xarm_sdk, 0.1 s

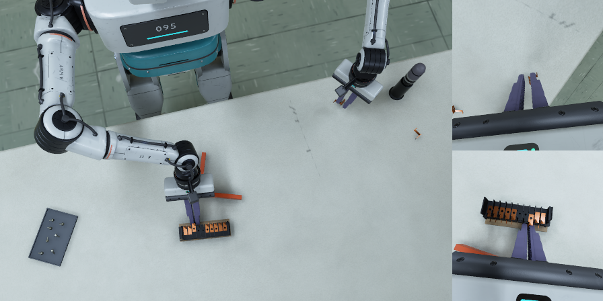R 553 -38 23, 50 -6 -87, -12 -99 0, 4. L 304 481 51, 0 0 -100, -81 -59 0, 14. Base. Camera 727 7 1278, -27 7 -96, 22 97 1
right.set_servo_cartesian([553.0, -38.1, 22.9, -179.8, -30.0, -7.1])
right.set_gripper_position(27)
left.set_servo_cartesian([304.4, 480.9, 51.1, 180.0, -0.2, -53.8])
left.set_gripper_position(93)
base.move(0.0, 0.0, 0.0)

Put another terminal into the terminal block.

right.set_servo_cartesian([551.9, -37.8, 22.8, -179.8, -30.0, -7.1])
right.set_gripper_position(46)
left.set_servo_cartesian([304.4, 480.8, 51.1, 180.1, -0.2, -53.7])
base.move(-0.2, 0.0, 0.0)
